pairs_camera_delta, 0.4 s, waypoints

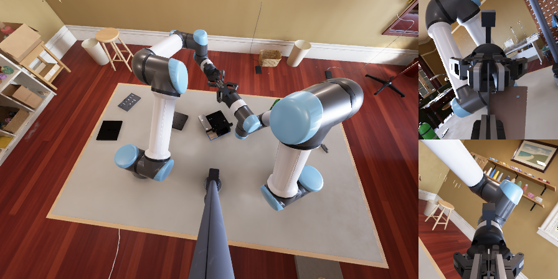R 63 -288 740, -47 -80 38, 76 -58 -29, 14. L 67 -311 798, 47 80 -37, -76 58 29, 0. Camera 842, 0 -42 -91

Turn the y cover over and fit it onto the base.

R: position x=+0 y=+0 z=+0 grip=-14 | L: position x=+0 y=+0 z=+0 grip=-1
